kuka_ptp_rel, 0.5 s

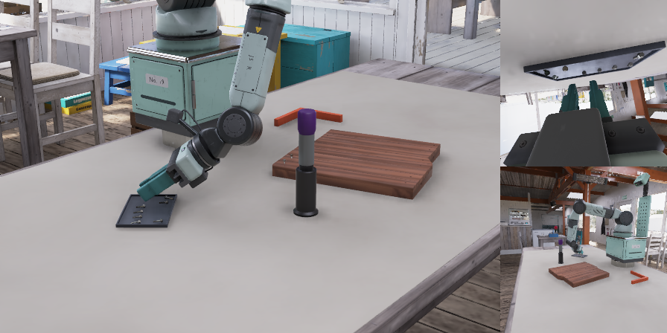R joints 15 71 -21 102 -44 44 -24, 234 -381 40, -64 -52 -57, 64 -77 -1, 21. Camera 1287 -1265 583, -62 70 -34, 75 66 -1

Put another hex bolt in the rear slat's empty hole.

PTP_REL {A1 0.10, A2 0.89, A3 -0.13, A4 -0.77, A5 -0.03, A6 0.12, A7 0.08}
GRIP(13.1)
